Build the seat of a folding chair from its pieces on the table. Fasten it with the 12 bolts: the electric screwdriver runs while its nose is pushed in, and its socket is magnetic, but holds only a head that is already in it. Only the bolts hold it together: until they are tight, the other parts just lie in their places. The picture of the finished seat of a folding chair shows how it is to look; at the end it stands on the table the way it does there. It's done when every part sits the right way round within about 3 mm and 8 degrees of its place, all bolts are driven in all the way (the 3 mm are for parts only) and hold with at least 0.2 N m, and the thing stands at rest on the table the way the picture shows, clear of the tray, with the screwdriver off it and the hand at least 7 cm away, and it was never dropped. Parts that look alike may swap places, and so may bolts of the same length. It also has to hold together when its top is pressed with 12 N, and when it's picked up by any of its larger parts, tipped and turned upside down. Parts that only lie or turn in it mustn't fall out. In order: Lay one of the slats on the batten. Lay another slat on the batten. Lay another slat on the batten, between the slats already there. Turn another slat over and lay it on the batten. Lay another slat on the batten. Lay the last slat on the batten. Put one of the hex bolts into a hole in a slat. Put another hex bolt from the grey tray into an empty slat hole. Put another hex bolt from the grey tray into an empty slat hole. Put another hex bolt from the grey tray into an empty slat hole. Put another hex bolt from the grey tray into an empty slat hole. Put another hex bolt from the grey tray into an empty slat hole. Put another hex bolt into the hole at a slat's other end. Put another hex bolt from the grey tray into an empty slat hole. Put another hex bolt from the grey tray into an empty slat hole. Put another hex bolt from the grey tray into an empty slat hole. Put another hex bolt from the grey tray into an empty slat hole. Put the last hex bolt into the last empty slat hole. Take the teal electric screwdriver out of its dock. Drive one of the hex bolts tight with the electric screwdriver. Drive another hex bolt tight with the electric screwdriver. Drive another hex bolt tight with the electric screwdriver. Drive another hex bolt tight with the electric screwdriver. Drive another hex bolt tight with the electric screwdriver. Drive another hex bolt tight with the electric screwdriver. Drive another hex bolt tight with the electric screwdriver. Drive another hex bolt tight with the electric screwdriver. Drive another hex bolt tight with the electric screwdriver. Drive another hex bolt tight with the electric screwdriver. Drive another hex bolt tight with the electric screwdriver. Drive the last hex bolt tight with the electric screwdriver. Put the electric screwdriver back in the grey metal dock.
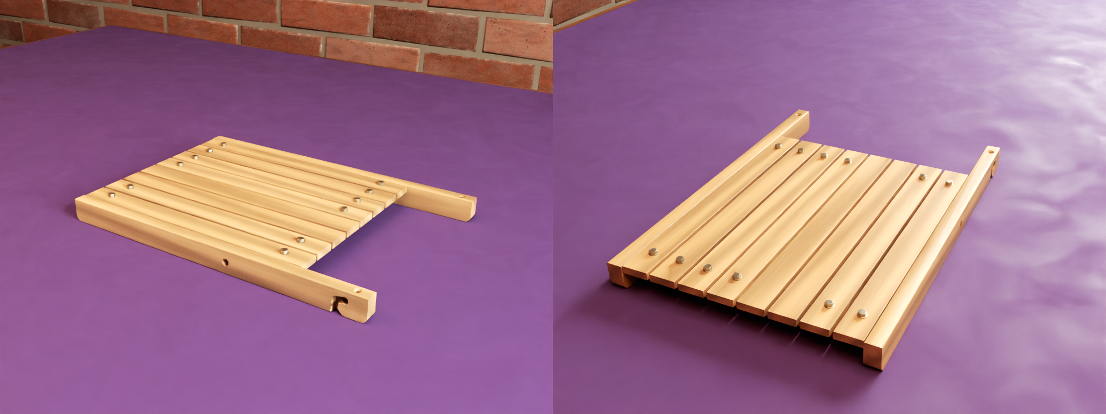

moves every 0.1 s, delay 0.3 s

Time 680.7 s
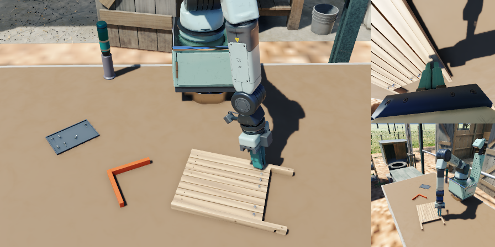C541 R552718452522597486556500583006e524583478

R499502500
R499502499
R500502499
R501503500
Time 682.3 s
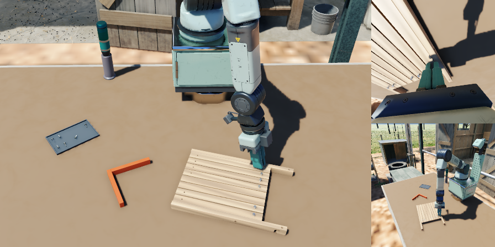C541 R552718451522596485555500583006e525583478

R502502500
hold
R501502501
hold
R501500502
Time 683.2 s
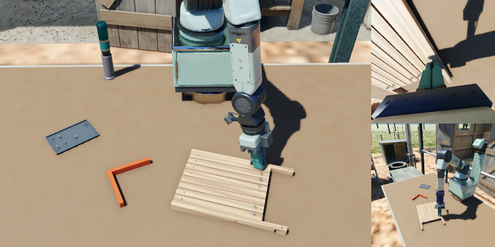C541 R552719452522596485555500583006e525584478

hold
R499500499
R500500499
hold
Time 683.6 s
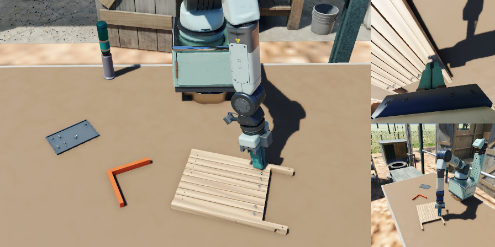C541 R552719452522596486555500584006e524584477

R501500499
hold
R500500500
hold
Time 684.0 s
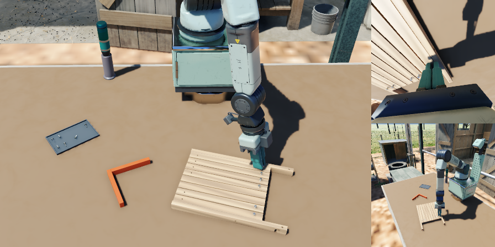C541 R552719452522596486555500584006e524584477

hold
hold
hold
hold
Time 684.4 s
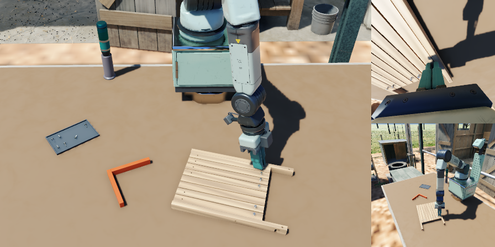C541 R552719452522596486555500584006e525584477

hold
hold
hold
hold
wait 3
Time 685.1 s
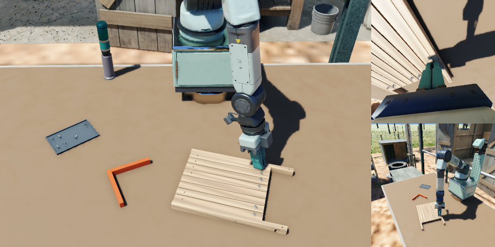C541 R552719452522596486555500584006e525584477

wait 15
R500500500500500500514
R500500500500500500507
hold
hold
hold
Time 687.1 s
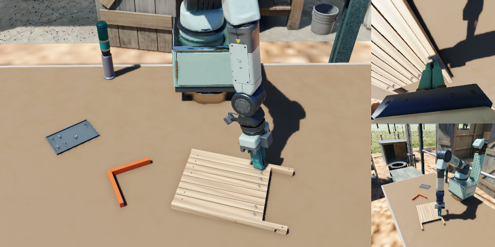C541 R552719452522596486555500584006e525584477

hold
hold
R500498500
R500495500
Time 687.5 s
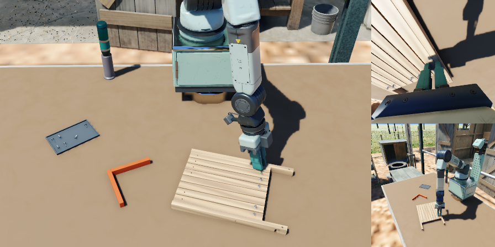C541 R552719452522596486555500584013e525584477

R498490500
R493487501501501502500
R485487503502502503500
R477488505504502505500
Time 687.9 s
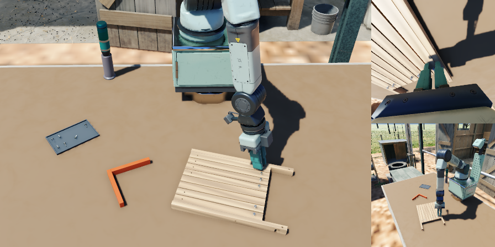C541 R552718451522596485555500584013e524583478

R467489506505502507500
R458490508506503508500e467492505
R453491510507504509500
R452492510508504510500
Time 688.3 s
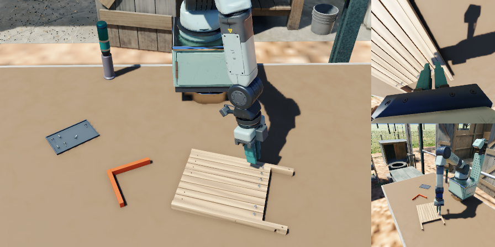C541 R546713453517598488557500582013e517578480

R451494510508505510500
R451495509508505510500
R448496509509504510500
R449497509509504510500
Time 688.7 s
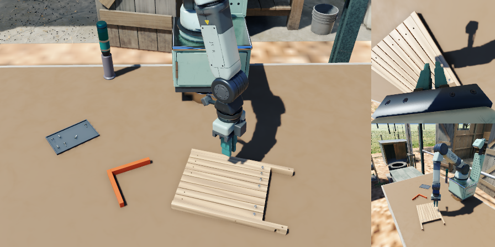C541 R526709457503600498561500579013e504575483

R448498509509504510500
R448499509509504510500e481506500
R451499510509504510500
R451498510509504509500
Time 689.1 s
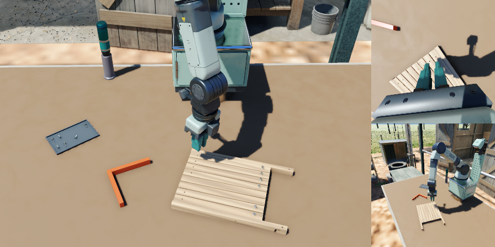C541 R504707460489599510566500575013e495574485

R450498510509504509500
R449498510509505509500
R449499509509505509500
R449499509510504509500
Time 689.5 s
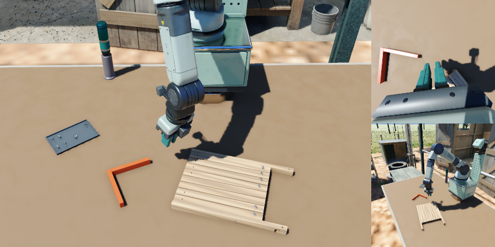C541 R482706465476594525571499570013e487577484

R449498509510504509500
R449498509510504509500
R449500509510504509500
R451501508510504508500e482525495
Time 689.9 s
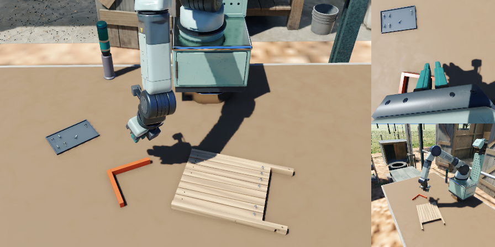C541 R459705469467585540576499565013e481583483

R452503508510503507500
R452506509510503507500
R454508508509504508500
R456509508509504507500
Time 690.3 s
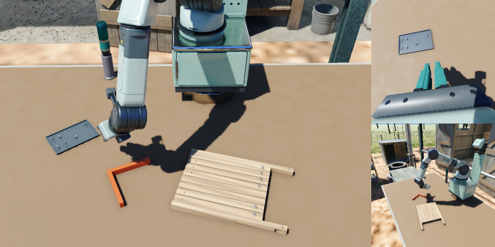C541 R437705472460574554580500560013e474592480

R456512508509503507500
R459513507509503506500
R468513505507502505500
R477512504505501503500
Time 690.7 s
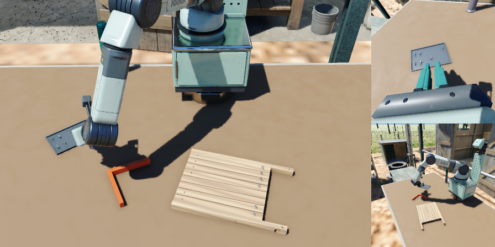C541 R416708476457561567584500555013e467607478

R487510503503501502500
R495507501
hold
hold
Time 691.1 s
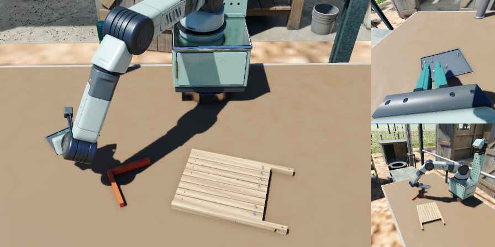C541 R402714479455550574586499552013e462624478

hold
hold
hold
hold
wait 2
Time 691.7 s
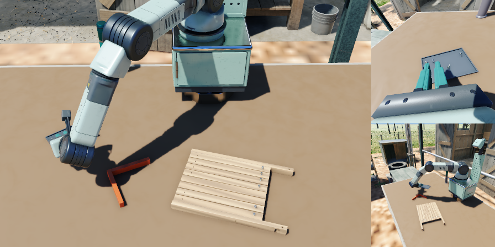C541 R401715479455549575586500551013e461627478

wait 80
R500500501
R498502503
R496503506500499500500
R493506511
R491507514500498500500
R490508515
R490508514500499500500
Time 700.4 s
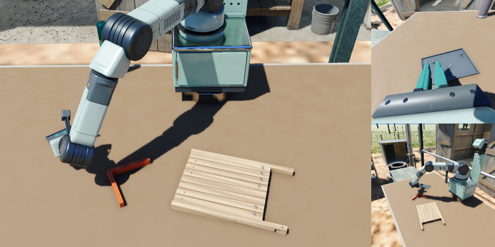C541 R400716480455549575586500552013e461627478

R492508512500499500500
R494507510500499500500
R497505506500499500500
R499503502
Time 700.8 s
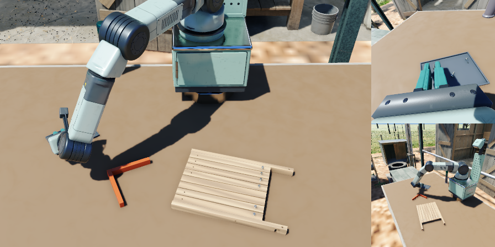C541 R396719486453549574585500553013e459627480

R500503500
hold
hold
R501501500500500500487
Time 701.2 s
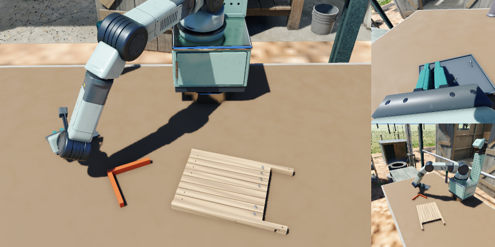C541 R394722489453549573584500554013e458628480

hold
hold
hold
hold
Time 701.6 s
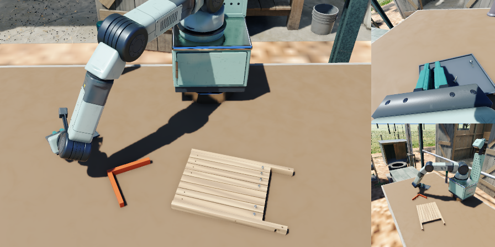C541 R394722489452548574584500554010e458629480

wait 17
R500501500
R500500500
R500498500
R500493500
R501489499499500500500
R505486496498500499500e499481502
R511484493497500497500
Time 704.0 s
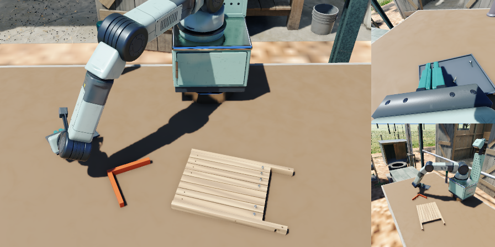C541 R394721489452548573584500554006e458628480

R518481488494500496500
R525481483491500494500
R532481480490501493500
R536481476488501492500
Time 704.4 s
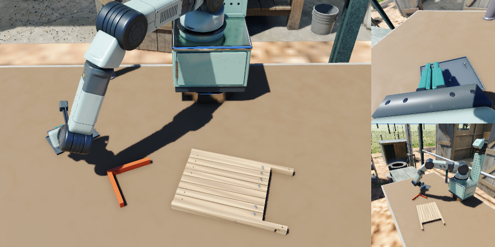C541 R397715487454553571584500555006e458621481

R537484476488500492500
R538487475487500492500
R538493473487500491500
R539497472487501491500
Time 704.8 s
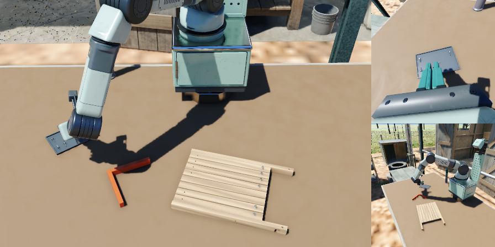C541 R412707478460568561584500554006e462604482

R539499473487501491500
R539498473487500491500
R538499474487500491500
R539501474486500491500
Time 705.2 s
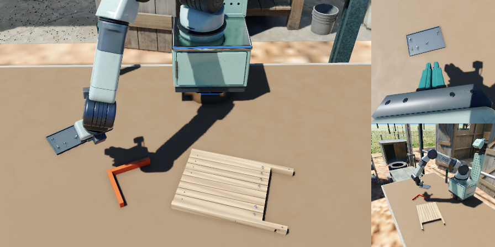C541 R429704466470583547584500554006e466592485

R539502475487500492500e500491506
R541502475487500492500
R541501474486500491500
R540500475487500491500
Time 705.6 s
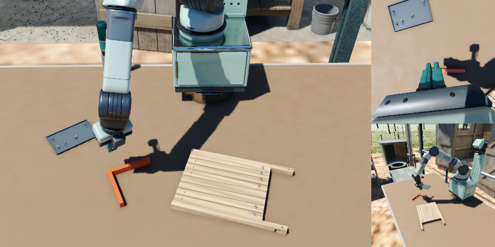C541 R446704455481594529584500554006e468585487

R539501475487500491500
R539502475487500491500
R539504474486500491500
R539505474486500491500
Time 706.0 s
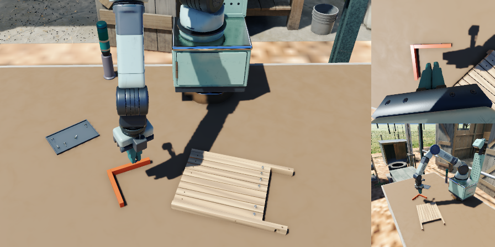C541 R464704444494599510584500554006e469582489

R540505475487500491500
R538505477488500492500
R530506481490500494500
R523507485492500495500
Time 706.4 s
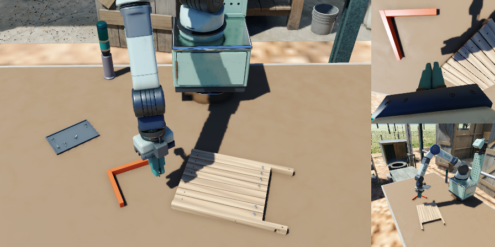C541 R481706432507599489584500554006e470583488

R513507491495500497500
R506506496
R501503499
hold
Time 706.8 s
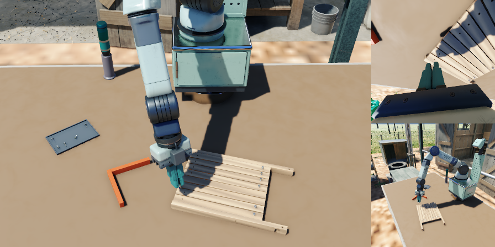C541 R493709425515596476584500554006e472586485

hold
hold
hold
hold
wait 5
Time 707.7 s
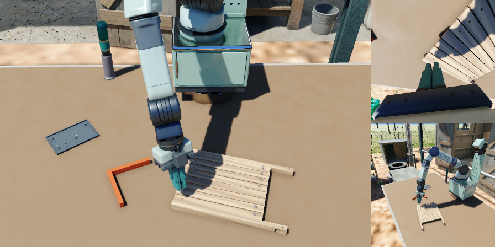C541 R494710424516596476584500554006e473587484

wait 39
R500502500
R500506500
R500510500
R500514501
R501515501
R501512500
R501508500
